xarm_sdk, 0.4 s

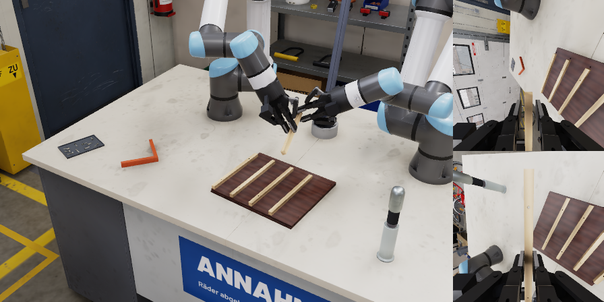R 445 58 268, -14 48 -87, 23 -84 -50, 12. L 339 61 260, 22 -84 -50, -13 48 -87, 23. Camera 1658 631 1026, -71 -46 -54, -54 84 -2
right.set_servo_cartesian([444.9, 58.2, 267.6, -150.1, 0.4, 15.3])
right.set_gripper_position(115)
left.set_servo_cartesian([339.3, 60.8, 260.0, -120.0, -0.1, -164.9])
left.set_gripper_position(228)

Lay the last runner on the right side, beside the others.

right.set_servo_cartesian([444.8, 58.1, 267.8, -150.1, 0.3, 15.4])
right.set_gripper_position(5)
left.set_servo_cartesian([339.2, 62.9, 261.0, -120.0, -0.1, -165.0])
left.set_gripper_position(419)
